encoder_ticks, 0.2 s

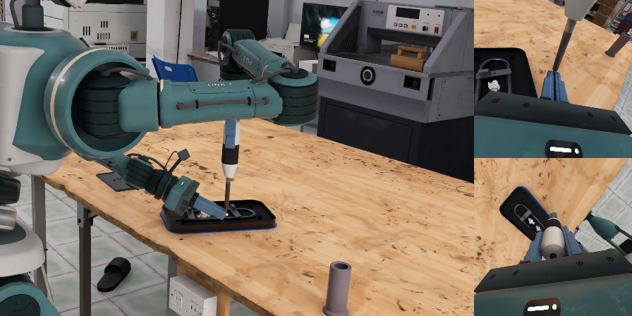R joints 95 36 -82 107 -83 99 -58, 425 -121 233, 0 1 -100, -77 -64 -1, 37. L joints 46 24 -90 109 -15 -39 -111, 416 -108 59, 60 -72 -35, -77 -64 0, 2. Torso joints 351. Base. Camera -485 -1133 592, 65 71 -28, 75 -66 6
3127,2460,1113,3262,1102,3176,1384,37,2572,2324,1022,3293,1873,1601,791,2,351,0,0,2048

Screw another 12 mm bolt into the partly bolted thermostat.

3130,2459,1115,3259,1106,3180,1383,0,2571,2325,1023,3295,1870,1602,791,3,351,0,0,2048
